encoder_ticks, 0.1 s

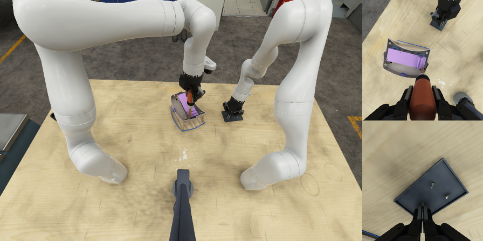R joints 14 40 14 113 -24 41 -14, 420 -263 30, -18 11 -98, -52 -86 0, 2. L joints 41 22 -13 84 5 74 -4, 351 -21 284, 0 0 -100, -77 -63 0, 36. Camera -93 3 810, 51 2 -86, 5 -100 0
2205,2505,2202,3328,1776,2516,1890,2,2518,2299,1900,3004,2104,2895,2003,36

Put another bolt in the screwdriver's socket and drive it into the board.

2204,2506,2202,3328,1775,2515,1891,0,2518,2300,1900,3009,2105,2888,2003,20
